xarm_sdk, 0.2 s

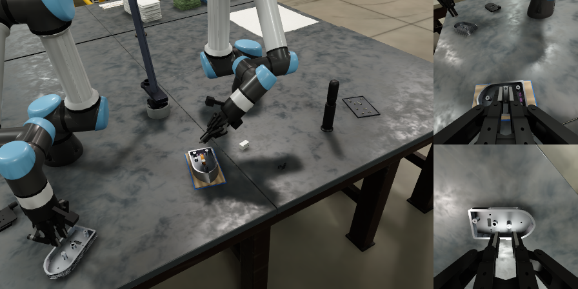R 547 -499 98, -2 2 -100, 65 -76 -3, 21. L 406 26 119, -15 -75 -65, -95 30 -13, 7. Camera 1306 -400 865, -70 36 -62, 49 87 -5
right.set_servo_cartesian([547.3, -499.3, 98.5, -178.2, 0.3, 40.9])
right.set_gripper_position(214)
left.set_servo_cartesian([406.4, 26.2, 118.7, -168.8, -48.6, -115.8])
left.set_gripper_position(73)

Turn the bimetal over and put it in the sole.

right.set_servo_cartesian([546.6, -503.2, 73.4, -180.0, 0.4, 39.9])
right.set_gripper_position(263)
left.set_servo_cartesian([405.1, 33.8, 97.8, -178.6, -48.9, -105.4])
left.set_gripper_position(1)
